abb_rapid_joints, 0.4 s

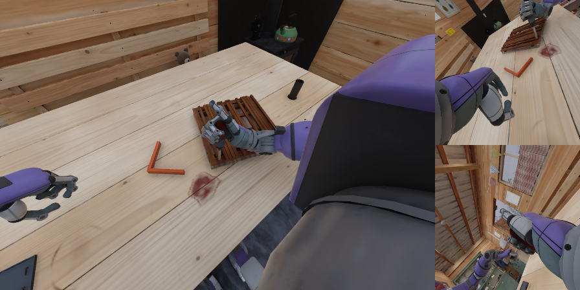R joints 13 66 -25 116 21 54 116, 342 -151 222, -17 93 33, 96 7 28, 0, tips 67 94 79, 21 35 72, 5 36 72, -11 34 67. L joints 99 71 -76 120 92 -53 -18, 444 182 141, 0 1 -100, -45 89 1, 4, tips 18 -33 106, 18 -61 108, 6 -43 74, -10 -40 66. Torso joints 384. Base. Head -38 55. Camera 157 -44 492, 45 -35 -82, -62 -79 0
T_ROB_R: MoveAbsJ [13.2,66.0,-24.8,116.2,20.9,53.7,115.5], vmax, fine, tool0;
T_ROB_R: g_MoveTo 0.0;
T_ROB_R: Set_thumb [66.9,94.2,79.3];
T_ROB_R: Set_index [21.4,34.9,72.2];
T_ROB_R: Set_middle [4.5,35.7,71.9];
T_ROB_R: Set_ring [-11.4,33.6,66.6];
T_ROB_L: MoveAbsJ [99.1,70.9,-75.6,120.2,92.5,-53.2,-18.4], vmax, fine, tool0;
T_ROB_L: g_MoveTo 4.1;
T_ROB_L: Set_thumb [17.5,-33.1,106.4];
T_ROB_L: Set_index [18.0,-61.0,107.7];
T_ROB_L: Set_middle [6.2,-43.4,73.9];
T_ROB_L: Set_ring [-10.0,-40.2,65.6];
Set_torso [383.6];
Set_base [0.0,0.0,0.0];
Set_head [-38.0,55.0];

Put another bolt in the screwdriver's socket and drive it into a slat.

T_ROB_R: MoveAbsJ [13.2,65.5,-25.2,115.6,20.8,54.1,115.8], vmax, fine, tool0;
T_ROB_R: Set_thumb [63.6,96.2,79.4];
T_ROB_R: Set_index [22.2,35.3,66.8];
T_ROB_R: Set_middle [4.7,38.0,64.2];
T_ROB_R: Set_ring [-11.3,36.1,59.5];
T_ROB_L: MoveAbsJ [99.1,70.9,-75.6,120.2,92.5,-53.2,-18.3], vmax, fine, tool0;
T_ROB_L: g_MoveTo 4.0;
T_ROB_L: Set_thumb [17.7,-33.8,106.6];
T_ROB_L: Set_index [17.9,-60.5,108.3];
T_ROB_L: Set_middle [6.1,-43.5,74.2];
T_ROB_L: Set_ring [-10.0,-40.8,65.3];
Set_base [-0.1,0.0,0.0];
Set_head [-37.9,55.0];
